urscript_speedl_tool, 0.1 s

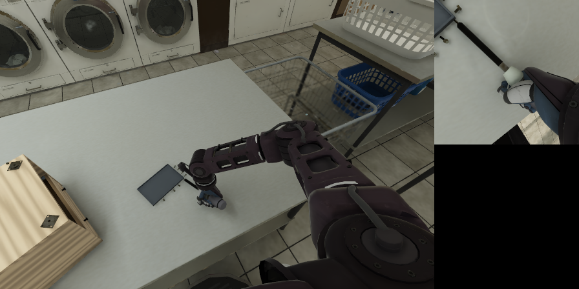R -49 677 260, -31 72 -62, 61 66 45, 0, tips 30 53 86, 17 30 60, 4 28 60, -7 25 56, -18 24 55. Base. Head -26 51. Camera 697, 0 78 62, 100 0 0

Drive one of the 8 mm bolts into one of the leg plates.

speedl(in_tool([-0.001, 0.012, 0.005, -0.24, -0.02, -0.01]), a=5)
rq_move(255)
set_thumb([0.000, 0.000, 0.000])
set_index([0.000, 0.000, 0.000])
set_middle([0.000, 0.000, 0.000])
set_ring([0.000, 0.000, 0.000])
set_little([0.000, 0.000, 0.000])
set_base([0.000, 0.000, 0.00])
set_head([0.00, 0.00])
